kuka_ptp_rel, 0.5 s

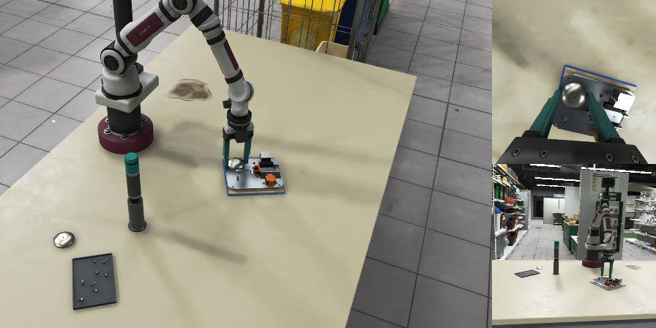R joints -1 38 113 -9 34 43, 372 8 796, 0 0 -100, 77 64 0, 51. Camera 786 -1160 1820, -24 73 -64, 93 36 7

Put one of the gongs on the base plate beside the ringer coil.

PTP_REL {A1 0.05, A2 0.32, A3 0.01, A4 0.06, A5 -0.37, A6 0.11}
GRIP(64.8)
